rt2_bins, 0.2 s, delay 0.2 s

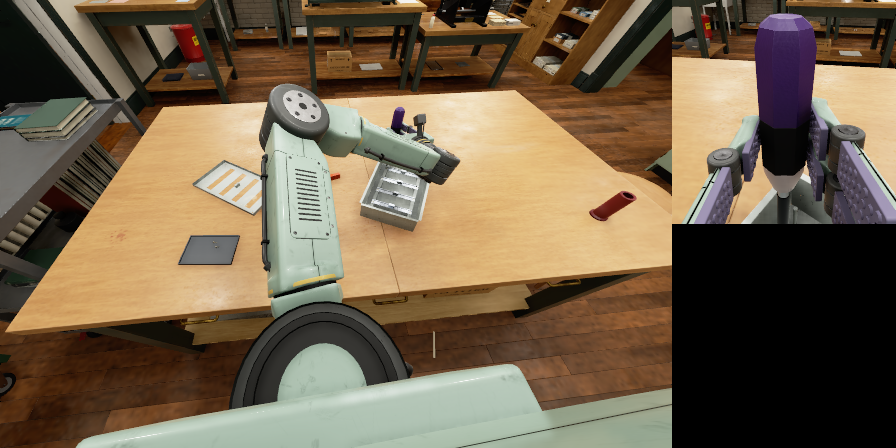R 858 -292 929, 97 9 -21, 9 -100 0, 30. Base. Head -8 54. Camera 229 -10 1334, 58 -8 -81, -14 -99 0

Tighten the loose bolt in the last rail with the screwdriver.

0 128 128 122 128 128 128 255 128 128 128 128 128
